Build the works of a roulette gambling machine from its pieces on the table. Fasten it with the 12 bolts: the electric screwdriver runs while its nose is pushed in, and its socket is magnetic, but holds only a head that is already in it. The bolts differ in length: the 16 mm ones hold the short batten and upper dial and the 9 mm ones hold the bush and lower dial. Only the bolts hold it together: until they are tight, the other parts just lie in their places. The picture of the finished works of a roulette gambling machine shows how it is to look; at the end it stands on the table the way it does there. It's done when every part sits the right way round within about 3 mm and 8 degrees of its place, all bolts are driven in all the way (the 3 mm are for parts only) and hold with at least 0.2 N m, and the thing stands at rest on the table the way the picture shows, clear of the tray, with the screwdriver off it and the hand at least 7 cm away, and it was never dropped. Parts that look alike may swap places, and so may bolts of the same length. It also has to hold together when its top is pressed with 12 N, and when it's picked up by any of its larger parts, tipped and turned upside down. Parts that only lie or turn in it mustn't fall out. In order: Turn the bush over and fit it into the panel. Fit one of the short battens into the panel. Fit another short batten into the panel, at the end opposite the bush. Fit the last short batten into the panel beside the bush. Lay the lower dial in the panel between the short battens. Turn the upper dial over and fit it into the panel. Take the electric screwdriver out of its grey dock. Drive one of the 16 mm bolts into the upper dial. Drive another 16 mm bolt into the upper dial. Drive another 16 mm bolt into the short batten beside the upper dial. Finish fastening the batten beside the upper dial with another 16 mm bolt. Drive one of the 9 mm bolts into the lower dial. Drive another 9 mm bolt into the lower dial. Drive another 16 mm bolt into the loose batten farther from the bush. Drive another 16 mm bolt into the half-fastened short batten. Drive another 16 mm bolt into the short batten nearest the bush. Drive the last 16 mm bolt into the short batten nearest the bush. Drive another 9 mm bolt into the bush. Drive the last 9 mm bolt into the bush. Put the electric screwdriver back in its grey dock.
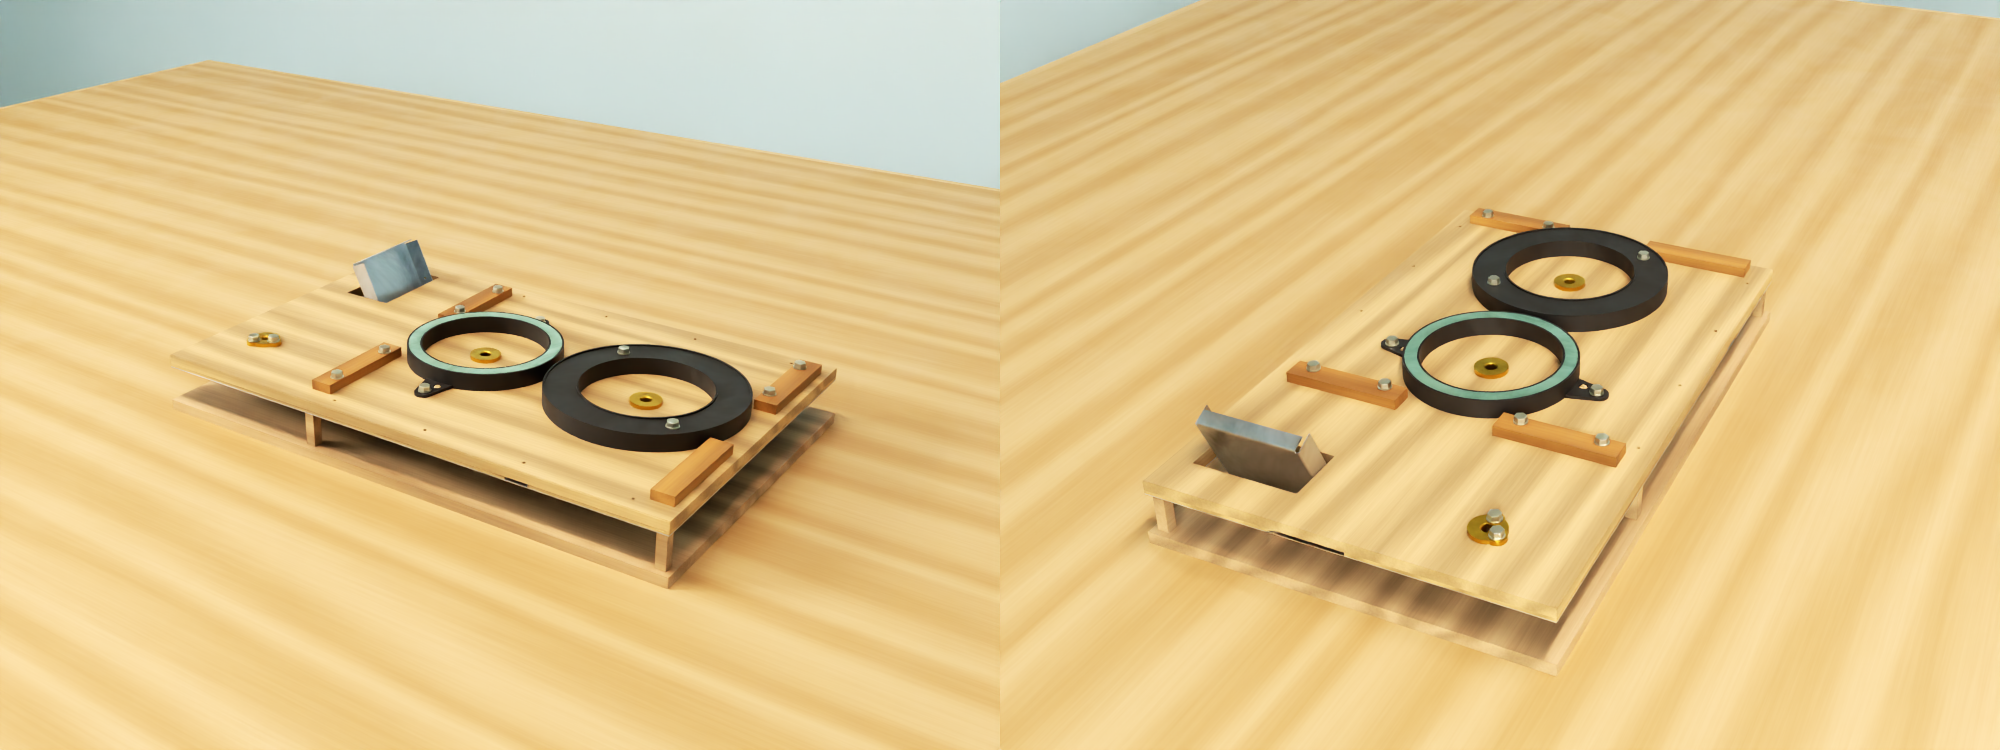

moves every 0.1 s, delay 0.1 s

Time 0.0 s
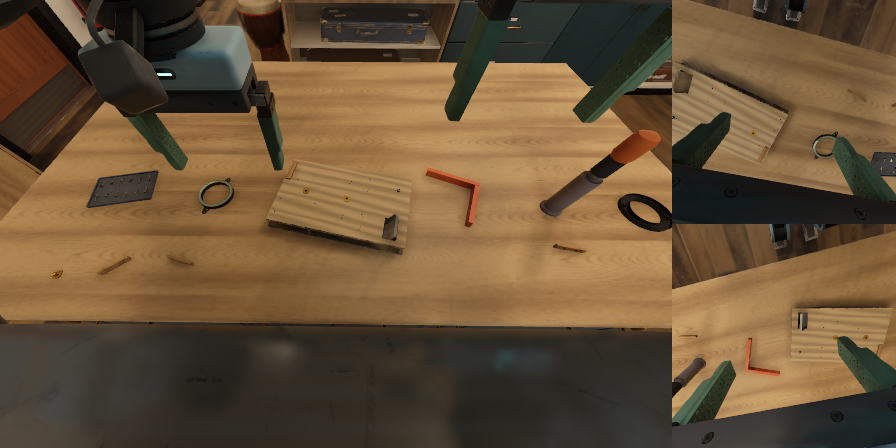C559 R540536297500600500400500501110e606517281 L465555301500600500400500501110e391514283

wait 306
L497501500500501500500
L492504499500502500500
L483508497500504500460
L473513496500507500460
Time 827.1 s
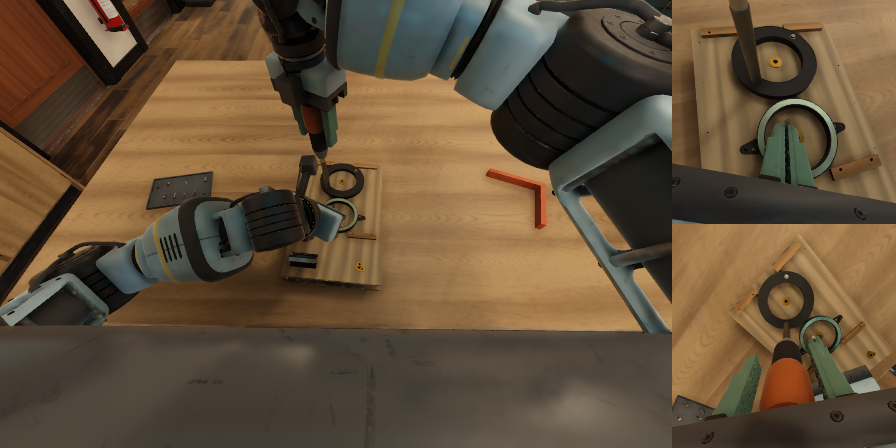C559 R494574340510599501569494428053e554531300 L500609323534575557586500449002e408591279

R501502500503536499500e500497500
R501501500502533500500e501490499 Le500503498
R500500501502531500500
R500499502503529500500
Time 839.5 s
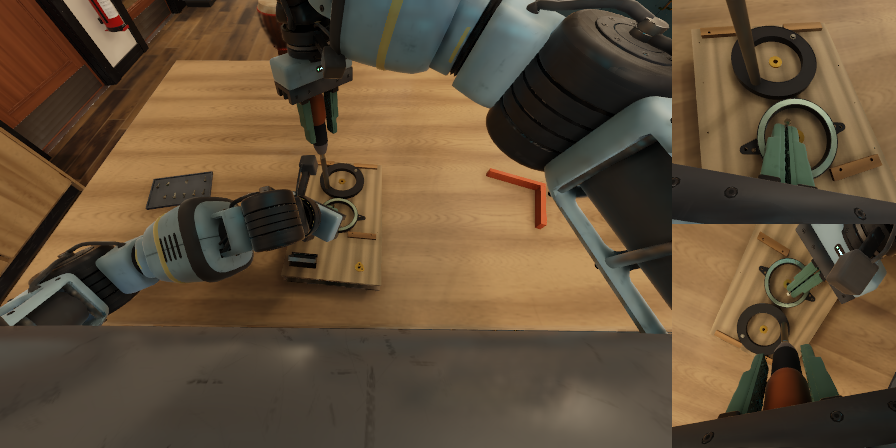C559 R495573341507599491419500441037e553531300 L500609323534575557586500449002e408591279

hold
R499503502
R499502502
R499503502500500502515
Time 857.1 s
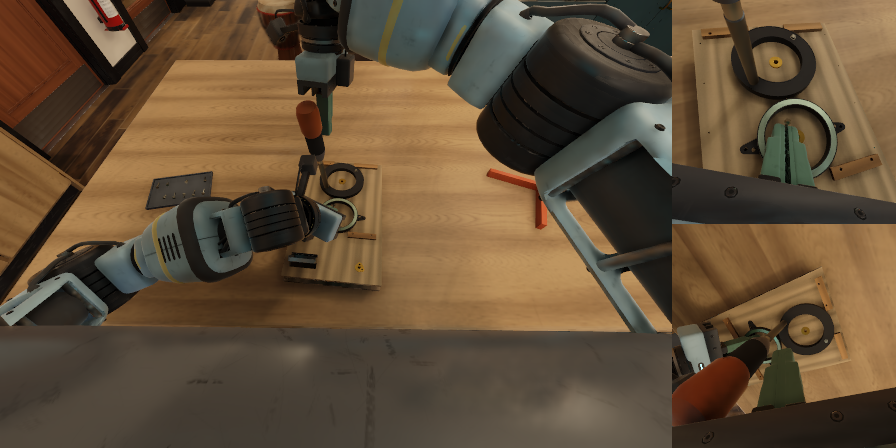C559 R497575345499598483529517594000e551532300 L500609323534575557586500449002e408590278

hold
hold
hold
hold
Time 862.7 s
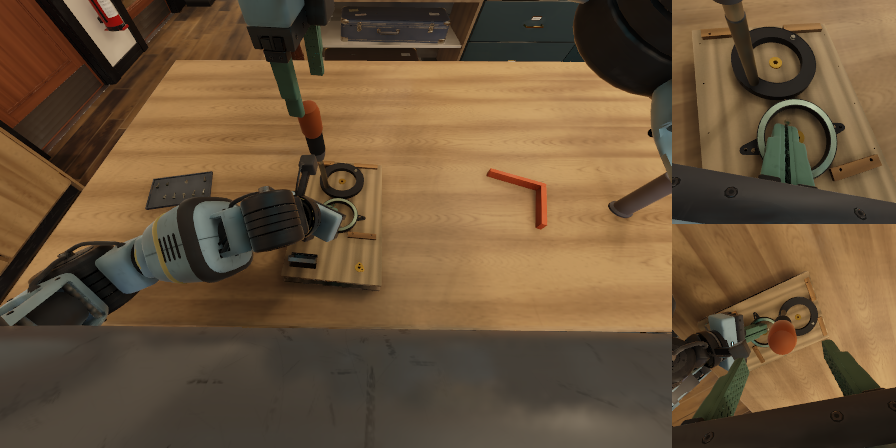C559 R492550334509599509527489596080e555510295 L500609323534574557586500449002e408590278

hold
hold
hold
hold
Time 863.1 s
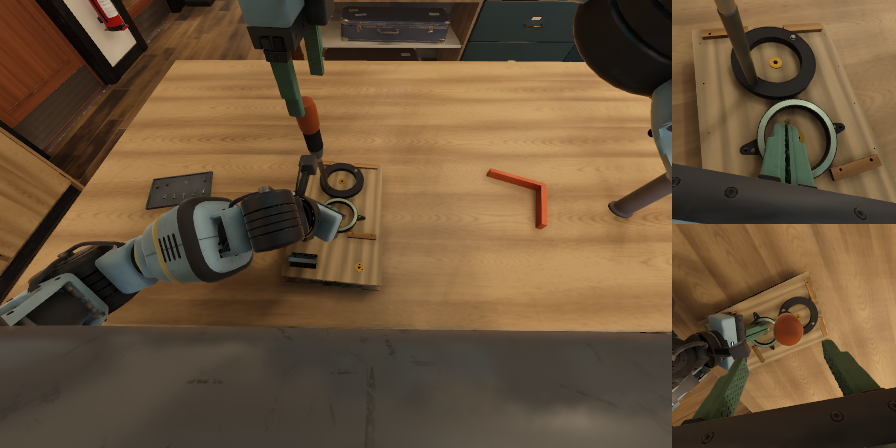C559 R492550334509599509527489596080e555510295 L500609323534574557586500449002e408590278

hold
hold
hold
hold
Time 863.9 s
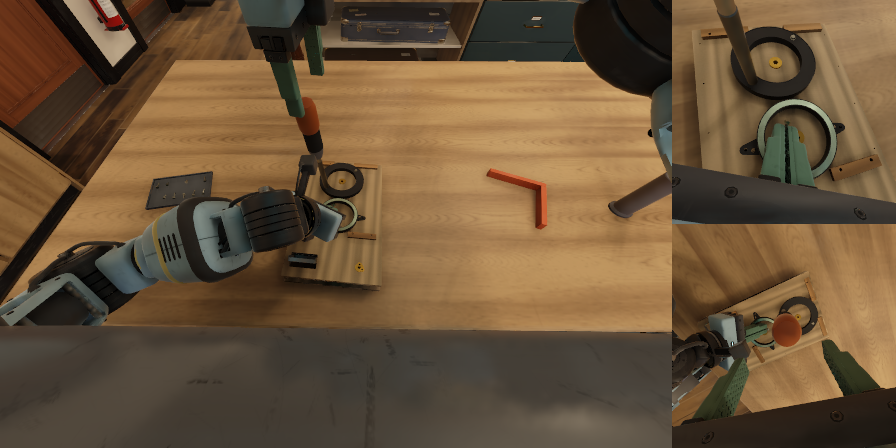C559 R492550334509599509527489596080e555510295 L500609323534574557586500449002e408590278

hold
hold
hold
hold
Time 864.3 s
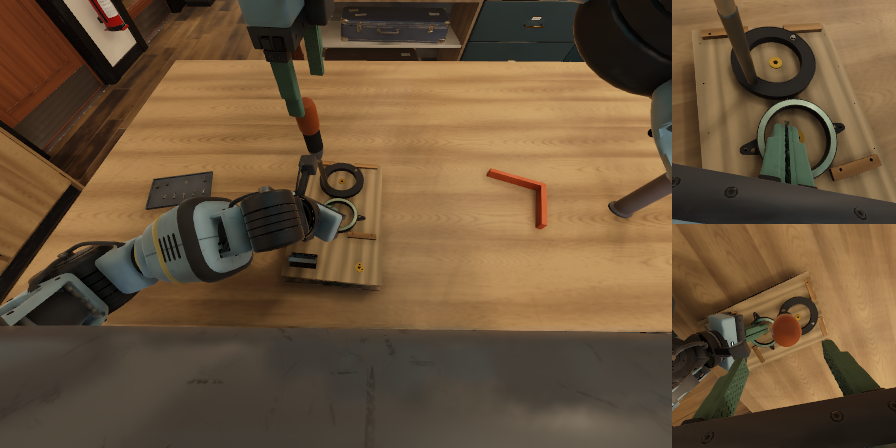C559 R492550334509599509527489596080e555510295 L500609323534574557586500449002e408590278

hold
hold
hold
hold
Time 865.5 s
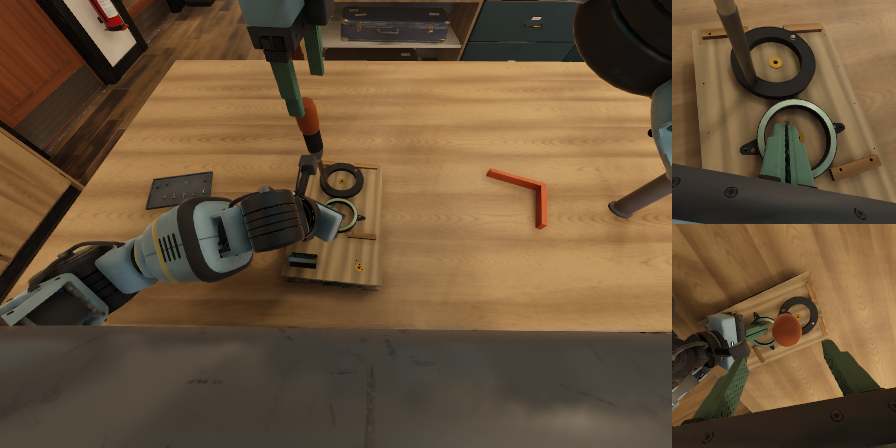C559 R492550334509599509527489596080e555510295 L500609323534574557586500449002e408590278

hold
hold
hold
hold
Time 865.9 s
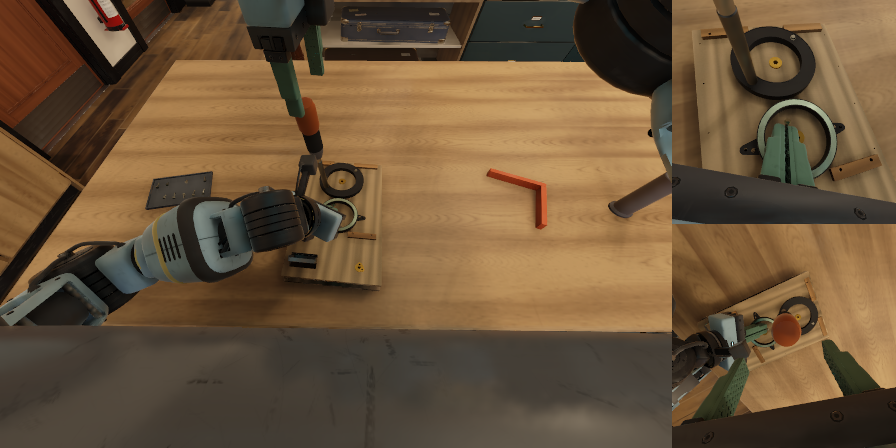C559 R492550334509599509527489596080e555510295 L500609323534574557586500449002e408590278

hold
hold
R499501500500500500482
R498504500500500499500
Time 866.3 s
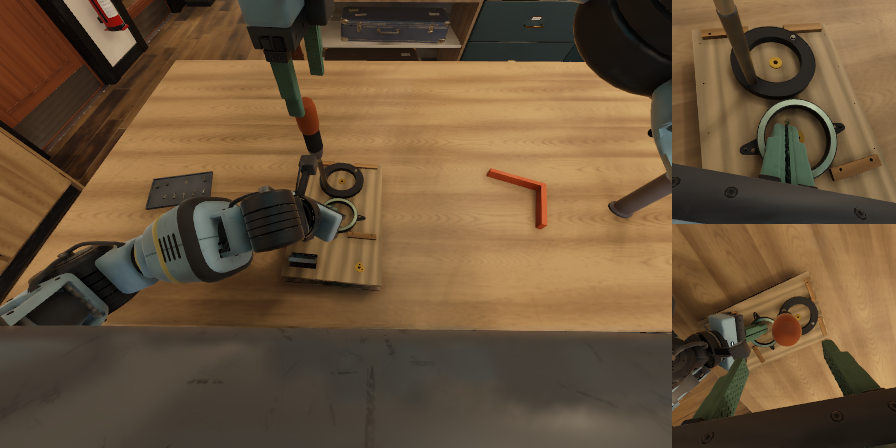C559 R492550334509599509527489596072e554510295 L500609323534574557586500449002e408590278

R497508501
R497512501500500499500
R498515501500500498500
R499519502
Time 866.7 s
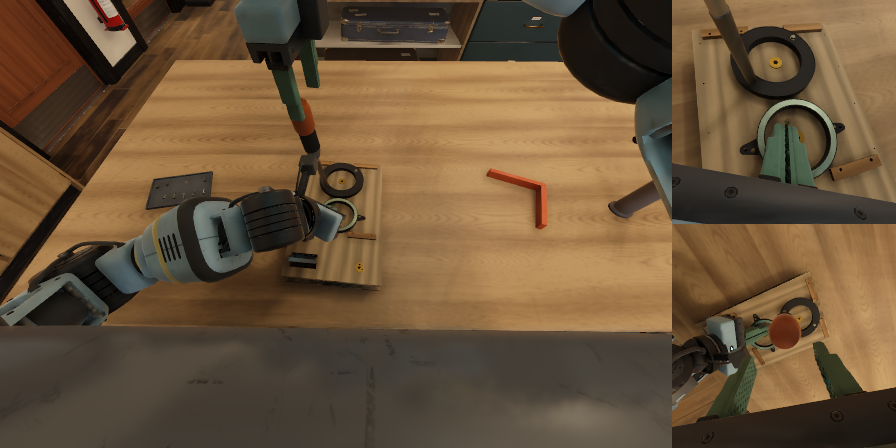C559 R491555334511599509527489596062e553512295 L500609323534574557586500449002e408590278

R501522503
R503524502
R503528502
R504536501
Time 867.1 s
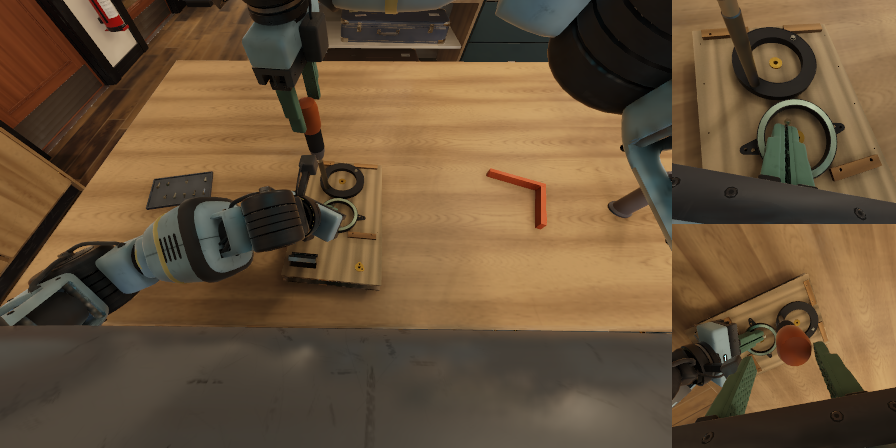C559 R491564335512599510527487596062e554517297 L500609323534574558586500449002e408591279

R503522502
R502515500
R501511501
R500508501
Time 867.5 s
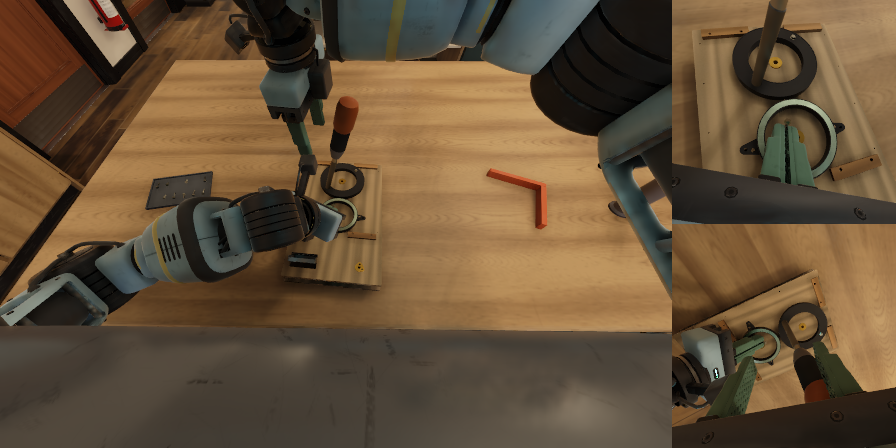C559 R492572336512599509527488596062e556521298 L500609323534574557586500449002e408590278

R500506501
hold
hold
hold
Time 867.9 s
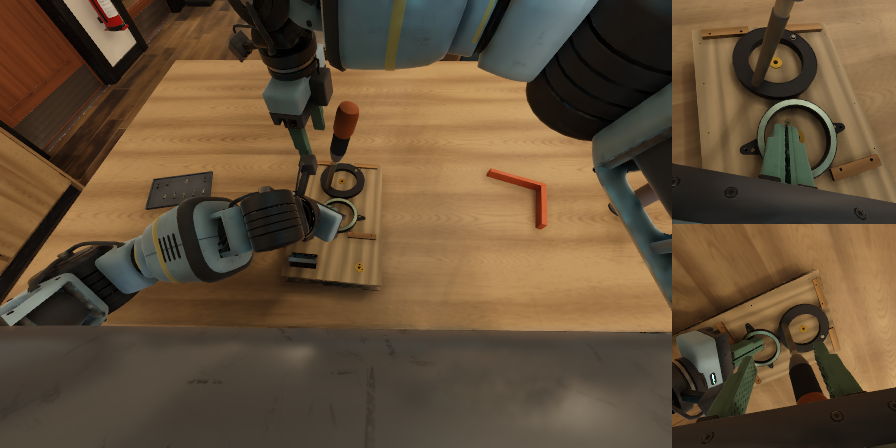C559 R492573336512599509527489596062e556521298 L500609323534574557586500449002e408590278

hold
hold
hold
hold
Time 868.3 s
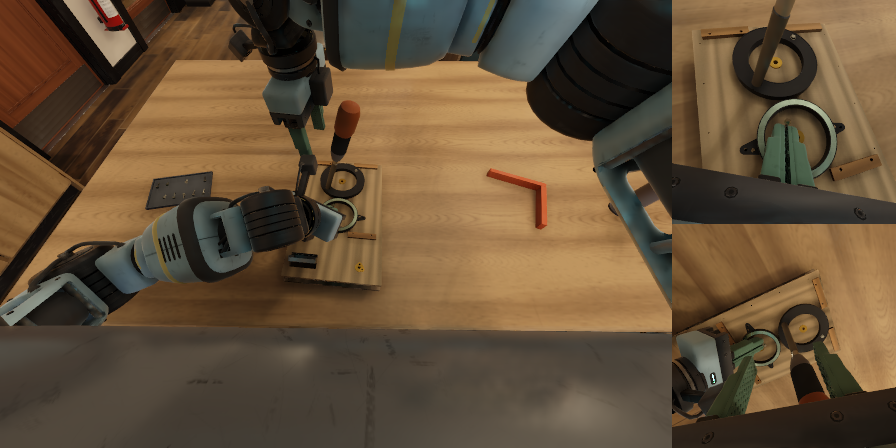C559 R492573336512599509527489596062e556521298 L500609323534574557586500449002e408590278

hold
hold
hold
hold
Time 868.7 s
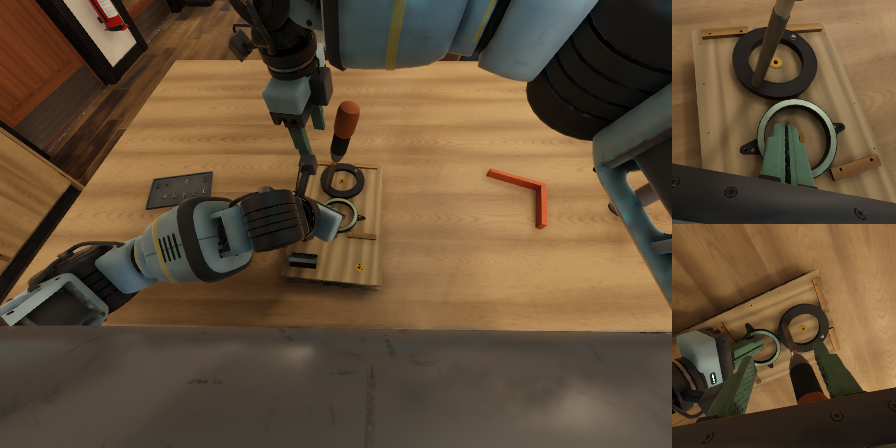C559 R492573336512599509527489596062e556521298 L500609323534574557586500449002e408590278

hold
hold
hold
hold
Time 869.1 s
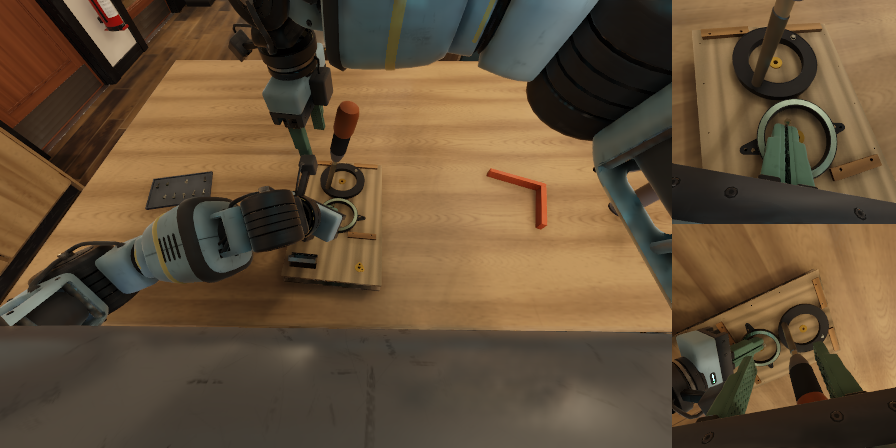C559 R492573336512599509527489596062e556521298 L500609323534574557586500449002e408590278

hold
hold
hold
hold
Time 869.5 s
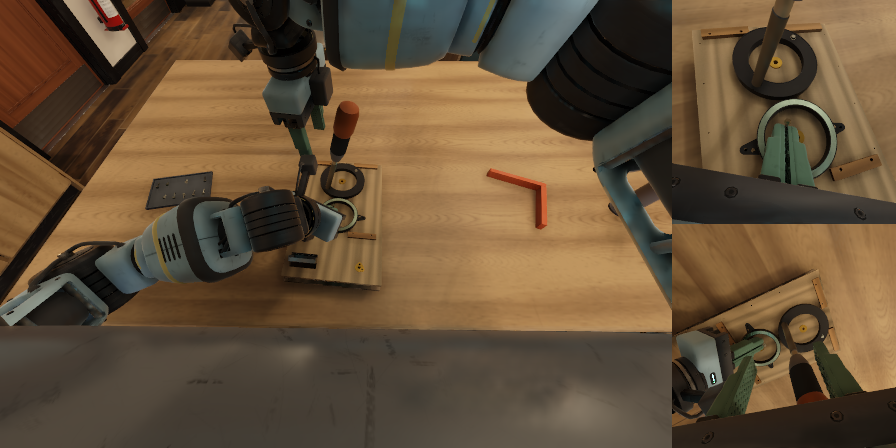C559 R492573336512599509527489596062e556521298 L500609323534574557586500449002e408590278

hold
hold
hold
hold
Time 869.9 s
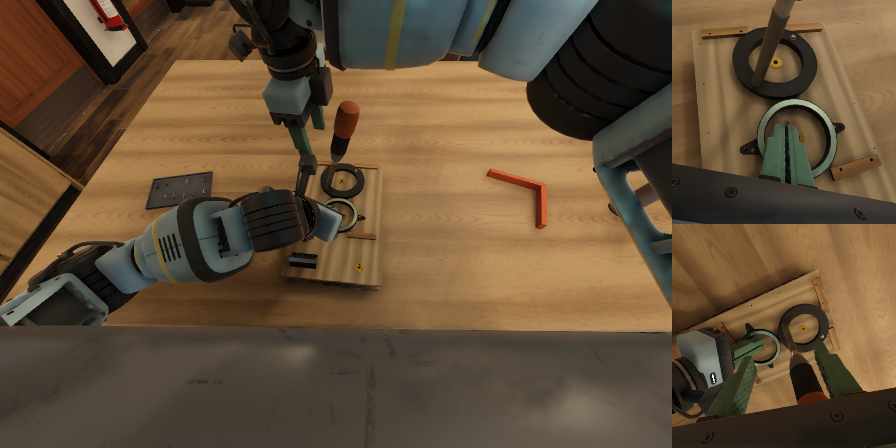C559 R492573336512599509527489596062e556521298 L500609323534574557586500449002e408590278

hold
hold
hold
hold
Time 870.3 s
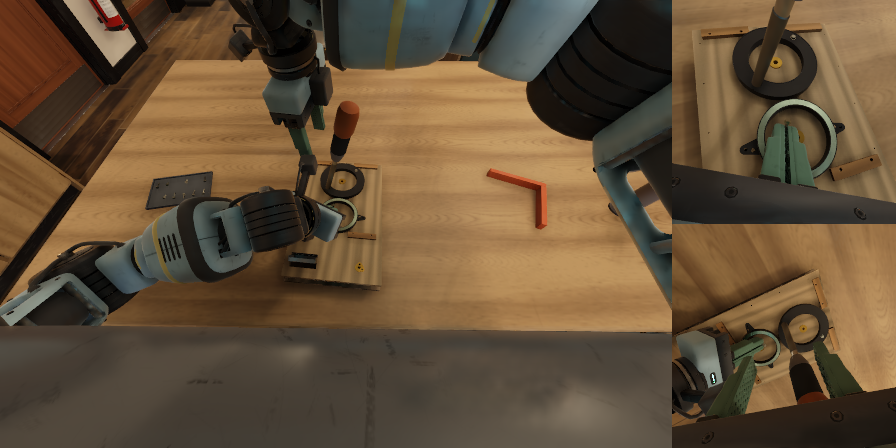C559 R492573336512599509527489596062e556521298 L500609323534574557586500449002e408590278

hold
hold
hold
hold
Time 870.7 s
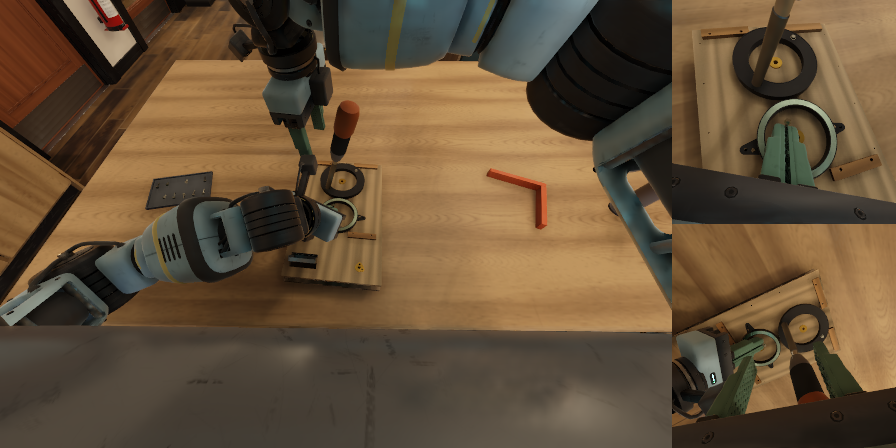C559 R492573336512599509527489596062e556521298 L500609323534574557586500449002e408590278

hold
hold
hold
hold
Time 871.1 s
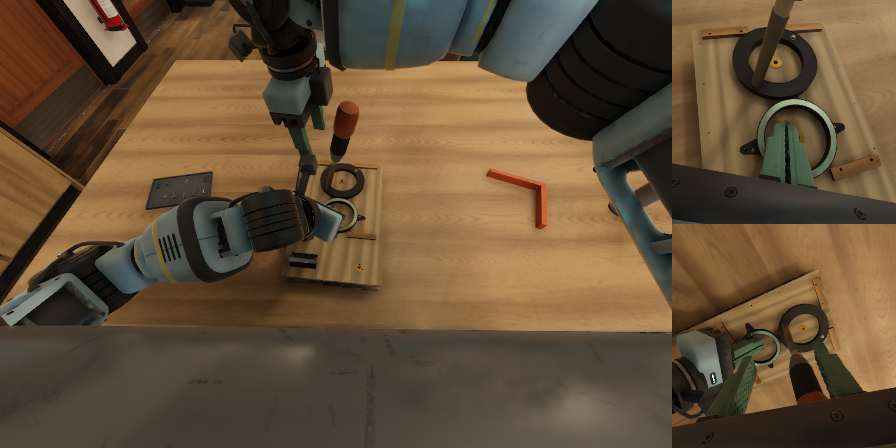C559 R492573336512599509527489596062e556521298 L500609323534574557586500449002e408590278

hold
hold
hold
hold
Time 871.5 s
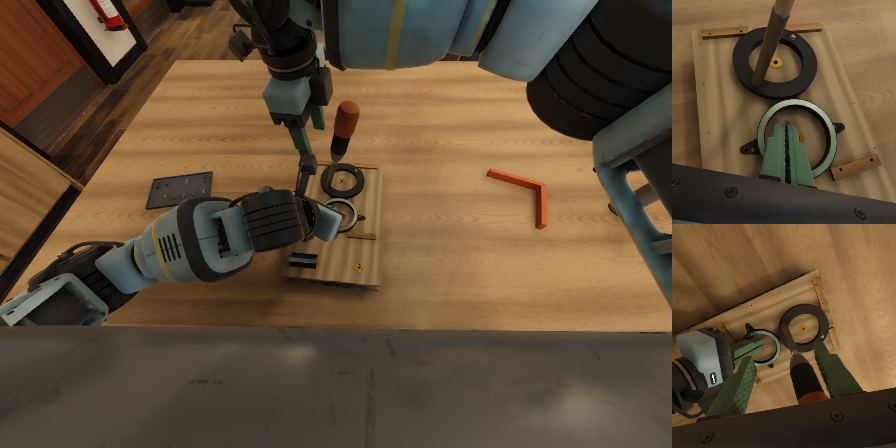C559 R492573336512599509527489596062e556521298 L500609323534574557586500449002e408590278

hold
hold
hold
hold
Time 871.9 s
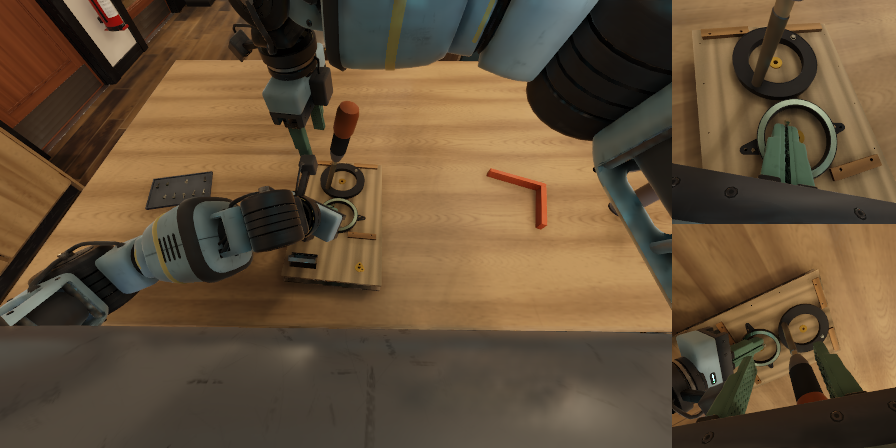C559 R492573336512599509527489596062e556521298 L500609323534574557586500449002e408590278

hold
hold
hold
hold
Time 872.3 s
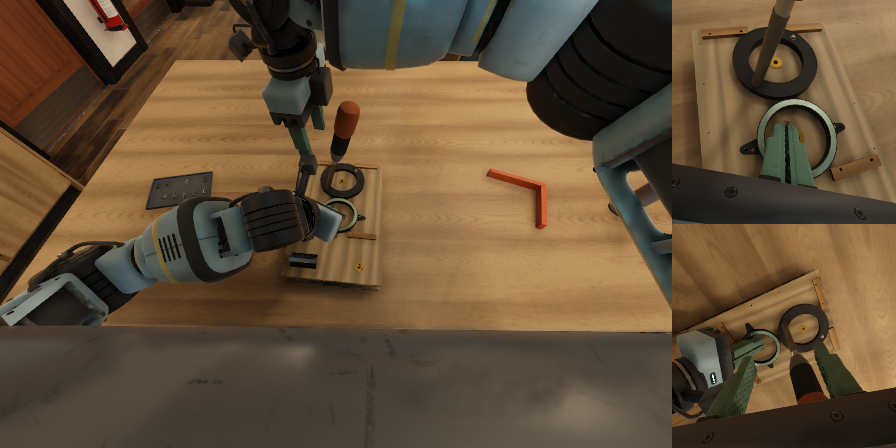C559 R492573336512599509527489596062e556521298 L500609323534574557586500449002e408590278

hold
hold
hold
hold
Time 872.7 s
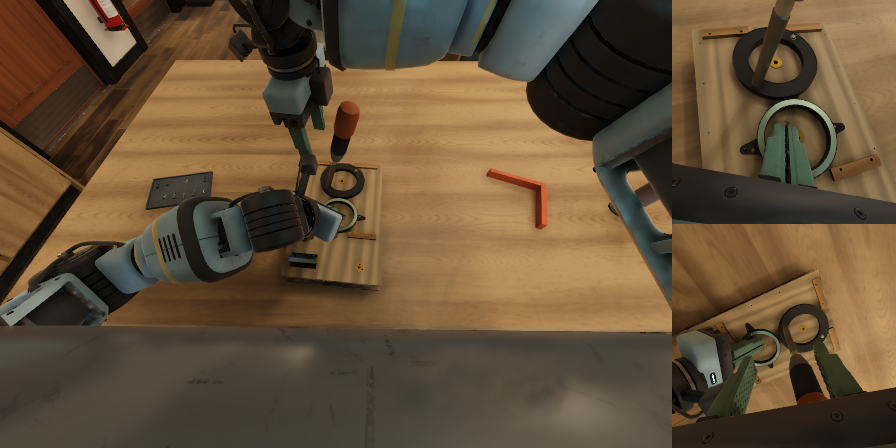C559 R492573336512599509527489596062e556521298 L500609323534574557586500449002e408590278

hold
hold
hold
hold
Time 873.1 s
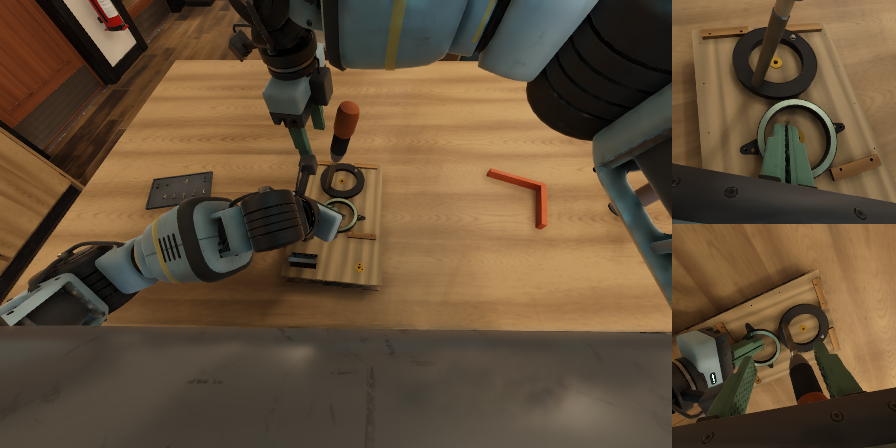C559 R492573336512599509527489596062e556521298 L500609323534574557586500449002e408590278

hold
hold
hold
hold
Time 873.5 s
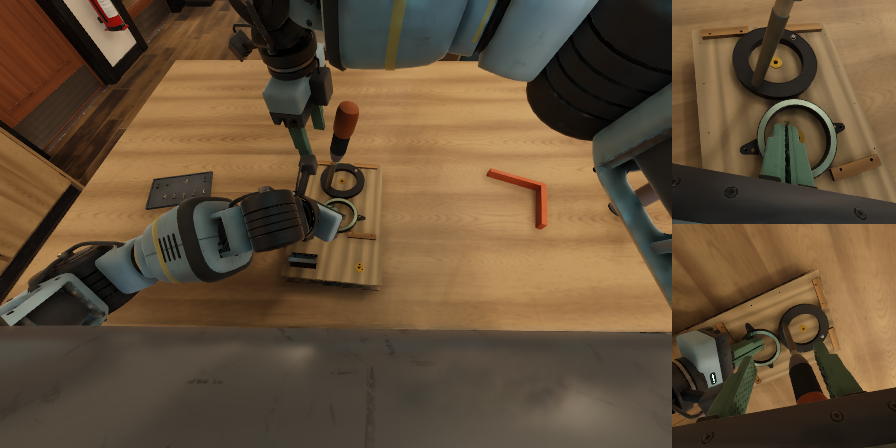C559 R492573336512599509527489596062e556521298 L500609323534574557586500449002e408590278

hold
hold
hold
hold
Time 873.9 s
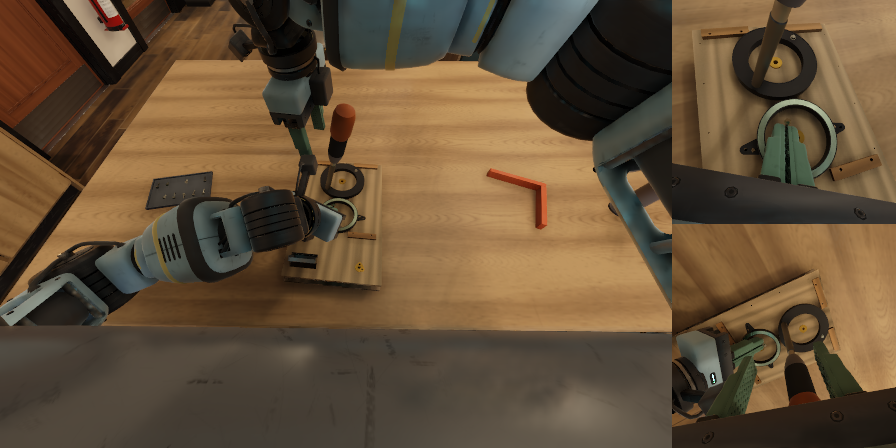C559 R492573336512599509527489596062e556521298 L500609323534574557586500449002e408590278

hold
hold
hold
hold
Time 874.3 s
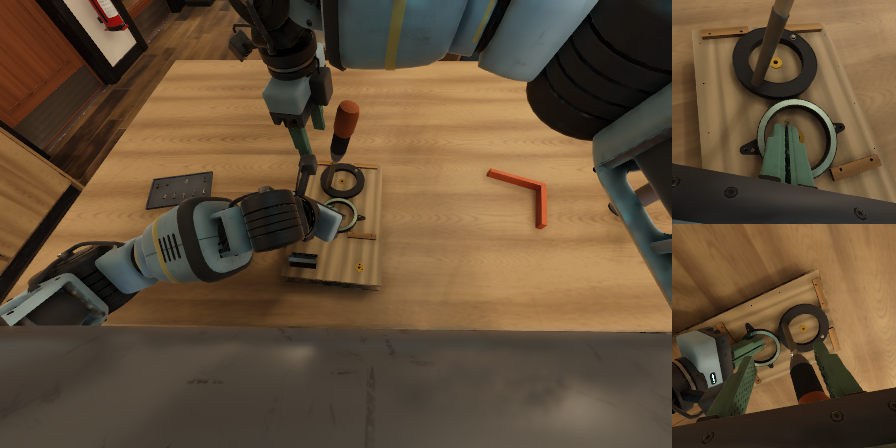C559 R492573336512599509527489596062e556521298 L500609323534574557586500449002e408590278

hold
hold
hold
hold
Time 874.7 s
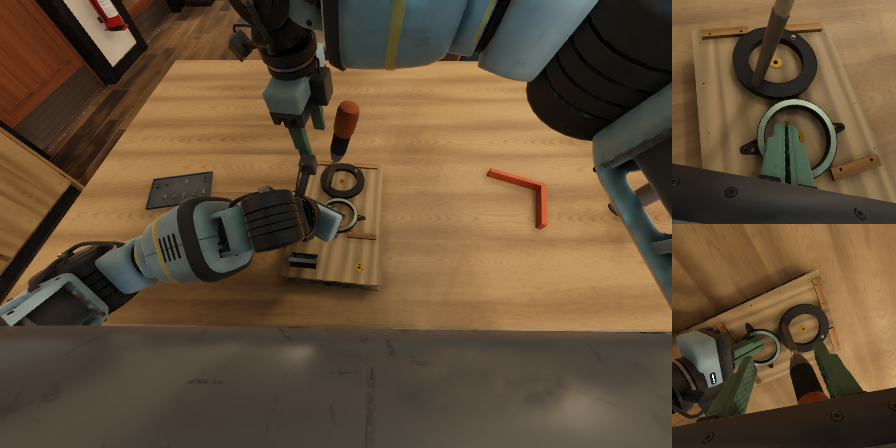C559 R492573336512599509527489596062e556521298 L500609323534574557586500449002e408590278

hold
hold
hold
hold
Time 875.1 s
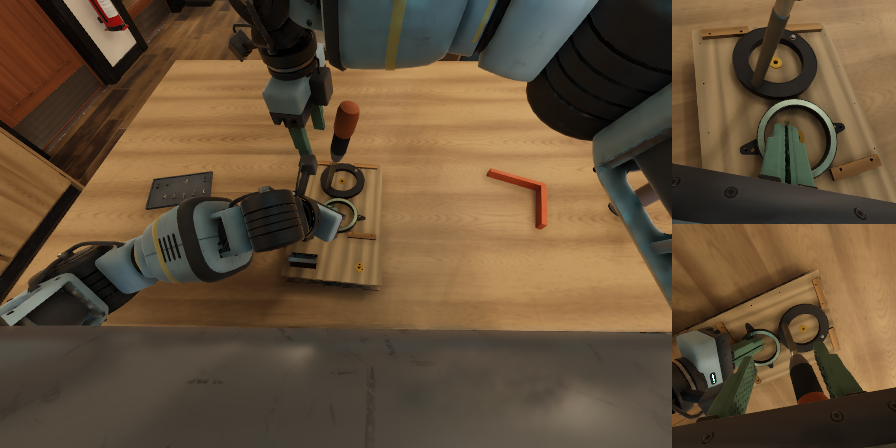C559 R492573336512599509527489596062e556521298 L500609323534574557586500449002e408590278

hold
hold
hold
hold
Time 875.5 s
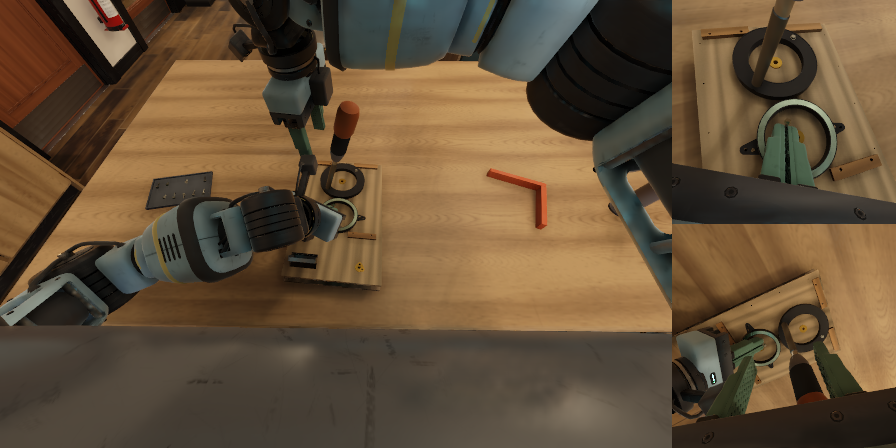C559 R492573336512599509527489596062e556521298 L500609323534574557586500449002e408590278

hold
hold
hold
hold
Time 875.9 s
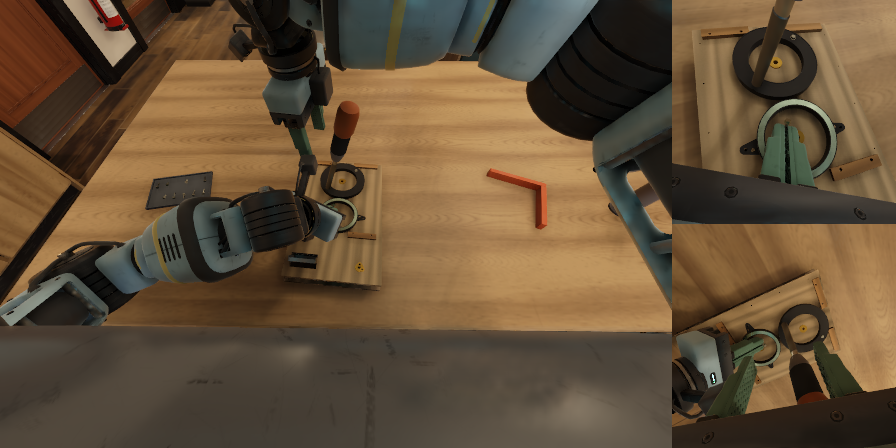C559 R492573336512599509527489596062e556521298 L500609323534574557586500449002e408590278

hold
hold
hold
hold
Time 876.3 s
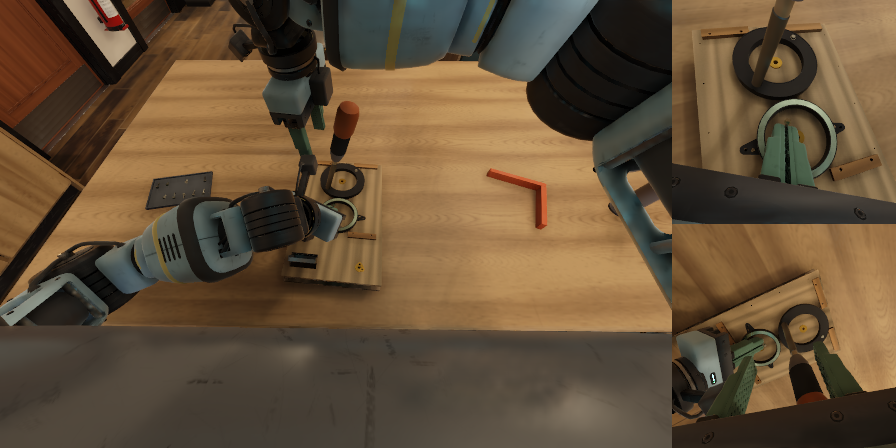C559 R492573336512599509527489596062e556521298 L500609323534574557586500449002e408590278

hold
hold
hold
hold
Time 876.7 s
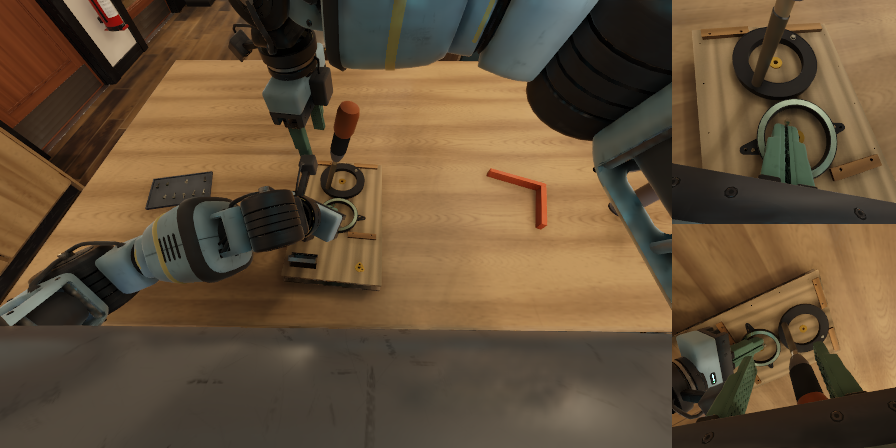C559 R492573336512599509527489596062e556521298 L500609323534574557586500449002e408590278

hold
hold
hold
hold
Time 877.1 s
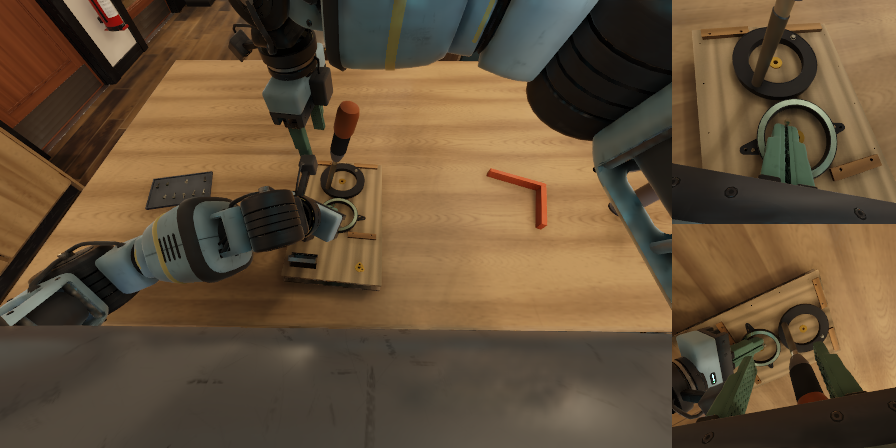C559 R492573336512599509527489596062e556521298 L500609323534574557586500449002e408590278

hold
hold
hold
hold
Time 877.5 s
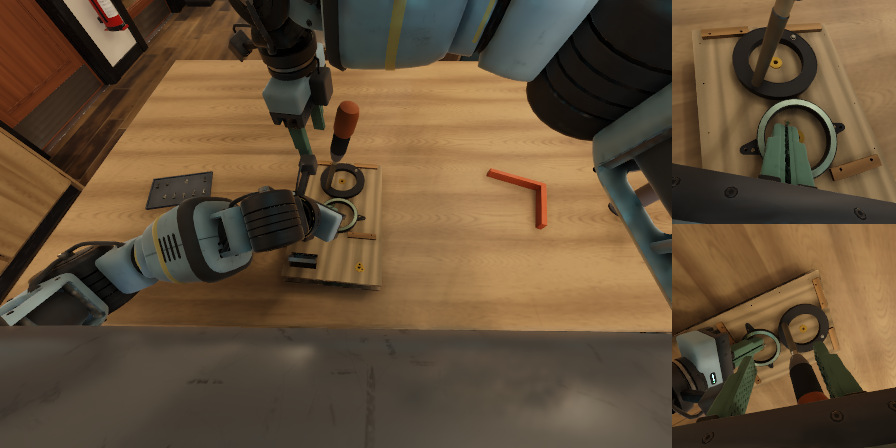C559 R492573336512599509527489596062e556521298 L500609323534574557586500449002e408590278

hold
hold
hold
hold
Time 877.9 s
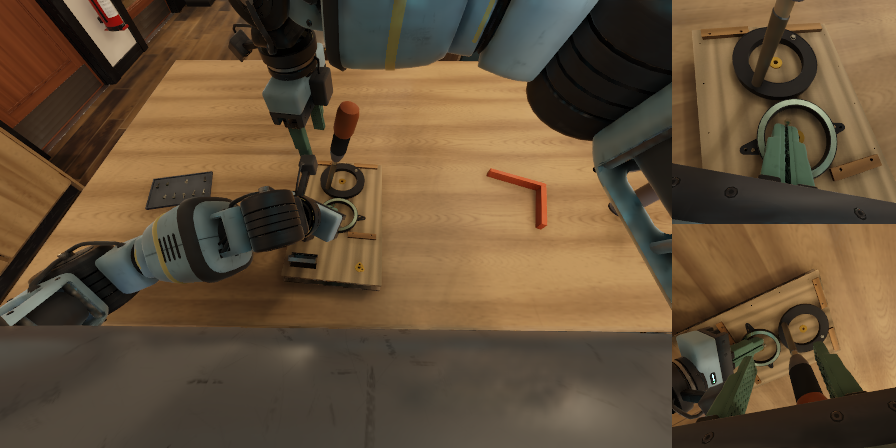C559 R492573336512599509527489596062e556521298 L500609323534574557586500449002e408590278

hold
hold
hold
hold
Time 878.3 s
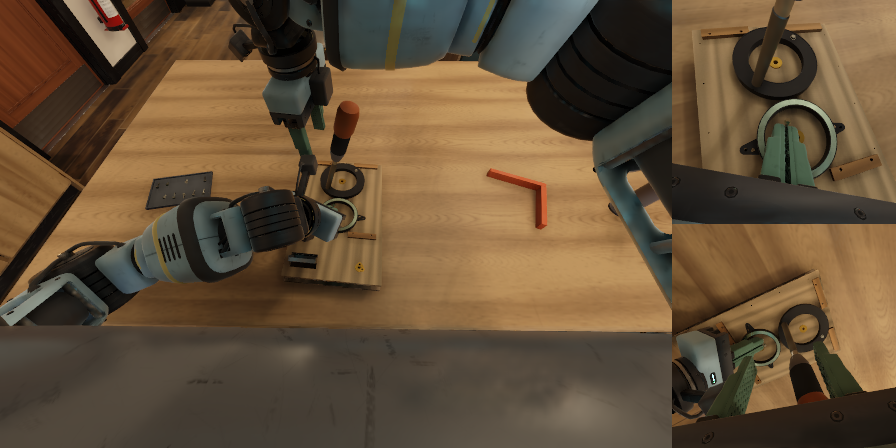C559 R492573336512599509527489596062e556521298 L500609323534574557586500449002e408590278

hold
hold
hold
hold
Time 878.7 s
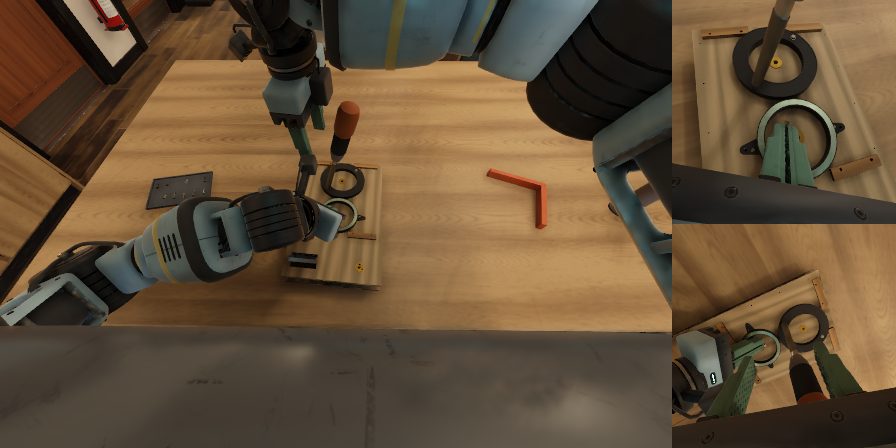C559 R492573336512599509527489596062e556521298 L500609323534574557586500449002e408590278

hold
hold
hold
hold
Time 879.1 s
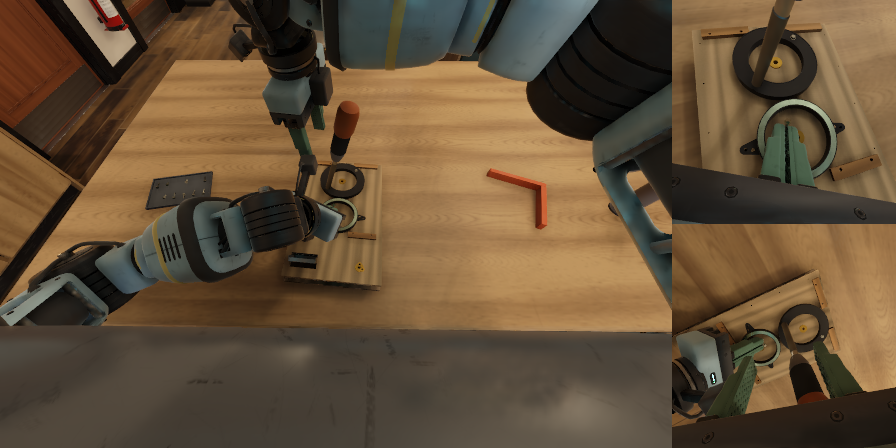C559 R492573336512599509527489596062e556521298 L500609323534574557586500449002e408590278

hold
hold
hold
hold
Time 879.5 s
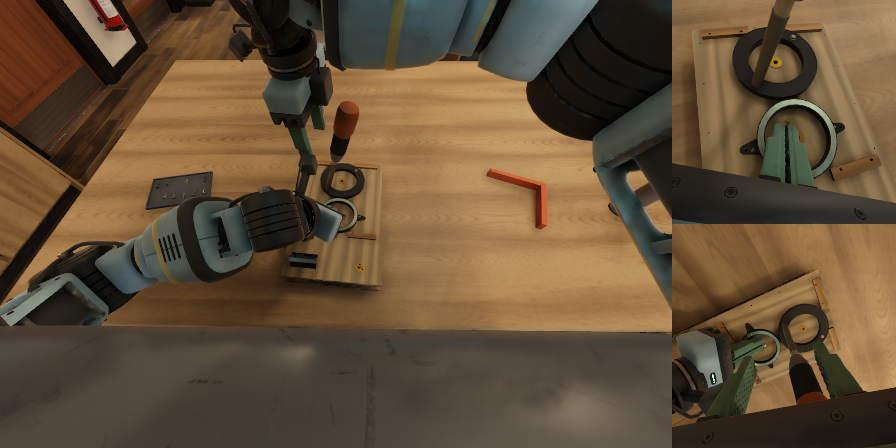C559 R492573336512599509527489596062e556521298 L500609323534574557586500449002e408590278

hold
hold
hold
hold
